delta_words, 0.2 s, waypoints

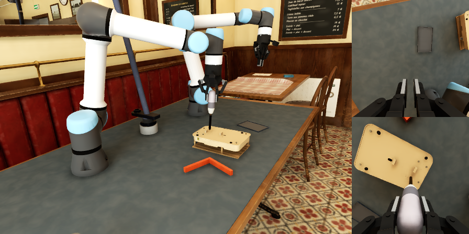R 150 270 1078, -6 100 0, -98 -6 19, 33. L 485 165 1425, -16 97 -20, -79 -25 -56, 11. Camera 1257, -2 32 95, 100 6 0

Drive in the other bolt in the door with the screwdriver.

R left 10 down 3 near 1 tipright 4 close 10 L right 0 tipaway 0
